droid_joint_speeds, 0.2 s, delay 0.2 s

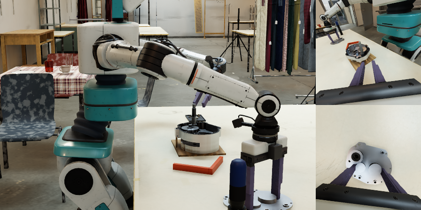R joints 99 67 -124 65 -75 68 -131, 464 -569 17, 0 0 -100, 82 57 0, 96. L joints 74 53 -88 85 -37 82 -99, 391 143 128, -43 -75 -50, -87 50 0, 27. Torso joints 309. Base. Camera 140 -1693 519, 4 98 -21, 100 -4 -1

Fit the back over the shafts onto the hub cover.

[0.01, 0.01, 0.00, 0.02, -0.02, -0.01, 0.02, 0.32, 0.00, 0.00, 0.00, 0.00, 0.00, 0.00, 0.00, 0.79, 0.000, 0.000, 0.000, 0.00]
